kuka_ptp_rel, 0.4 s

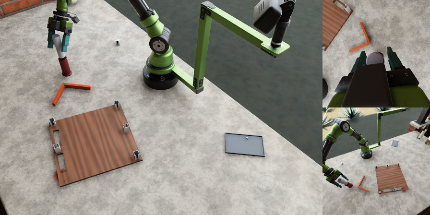R joints 49 26 -10 97 23 76 -131, 349 -301 162, 50 29 -82, 50 -87 0, 62. Camera 659 857 970, -41 -54 -74, -79 61 0

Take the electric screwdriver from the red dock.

PTP_REL {A1 -0.55, A2 0.31, A3 0.24, A4 0.04, A5 0.55, A6 -0.84, A7 0.58}
GRIP(21.6)
